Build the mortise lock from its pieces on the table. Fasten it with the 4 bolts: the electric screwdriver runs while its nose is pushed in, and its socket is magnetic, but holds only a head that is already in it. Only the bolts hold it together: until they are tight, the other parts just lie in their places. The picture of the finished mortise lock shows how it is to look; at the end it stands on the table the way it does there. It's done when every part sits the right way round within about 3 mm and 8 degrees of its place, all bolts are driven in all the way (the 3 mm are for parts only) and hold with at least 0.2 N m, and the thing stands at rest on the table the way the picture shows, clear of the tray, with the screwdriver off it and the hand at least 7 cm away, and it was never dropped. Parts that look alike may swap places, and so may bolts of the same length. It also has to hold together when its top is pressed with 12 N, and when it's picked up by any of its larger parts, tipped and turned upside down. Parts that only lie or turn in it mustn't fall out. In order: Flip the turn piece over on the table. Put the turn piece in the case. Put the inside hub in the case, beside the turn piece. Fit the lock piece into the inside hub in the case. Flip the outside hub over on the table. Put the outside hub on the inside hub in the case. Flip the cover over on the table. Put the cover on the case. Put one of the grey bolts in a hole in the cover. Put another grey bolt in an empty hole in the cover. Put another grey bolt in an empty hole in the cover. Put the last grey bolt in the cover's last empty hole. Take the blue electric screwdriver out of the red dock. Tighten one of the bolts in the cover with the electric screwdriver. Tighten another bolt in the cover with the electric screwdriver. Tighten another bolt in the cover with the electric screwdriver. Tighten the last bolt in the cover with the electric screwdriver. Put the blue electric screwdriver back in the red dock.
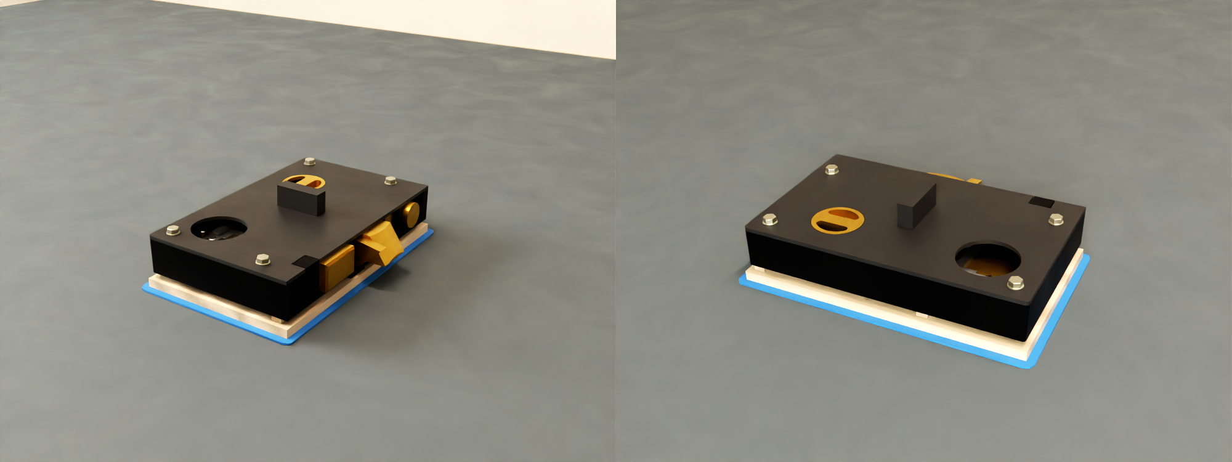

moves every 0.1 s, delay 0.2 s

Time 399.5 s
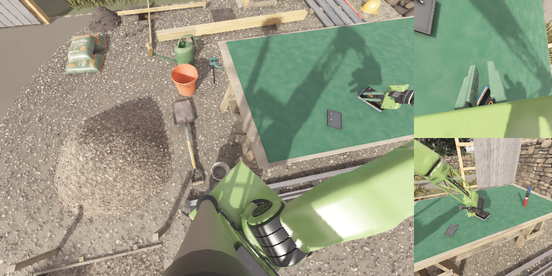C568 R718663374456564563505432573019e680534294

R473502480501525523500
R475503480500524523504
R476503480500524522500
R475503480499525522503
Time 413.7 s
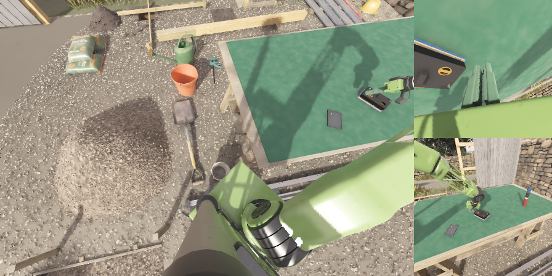C568 R730665383470591529407478472006e676540308

R518509508495473483500
R514511506496479487500
R509512503496486491500
R504508500498493496500
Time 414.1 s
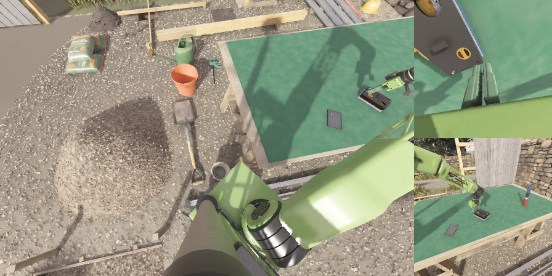C568 R737670386484598513421496438006e674546315

hold
hold
R499500501500500500500
hold
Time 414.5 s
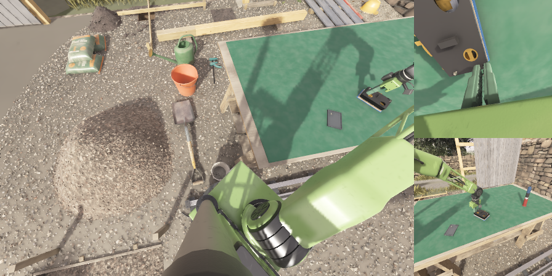C568 R738672386487599511425498434006e674547316

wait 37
R501500499
R502501498500500499500
R502502497
R501502498
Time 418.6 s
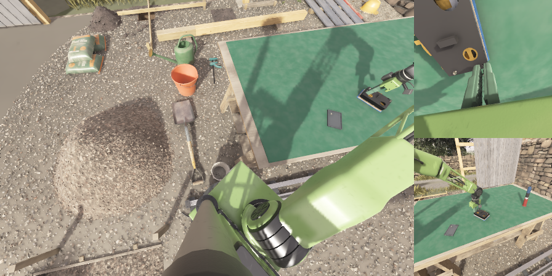C568 R738672386487599511425498434006e674547316

R501503499
R500504500499500500500
R500504500
R500503500
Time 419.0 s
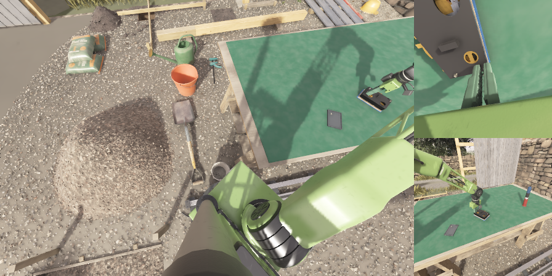C568 R739673385488599511425498434006e674548316

R500503500
R500503500
R500503500
R500502500
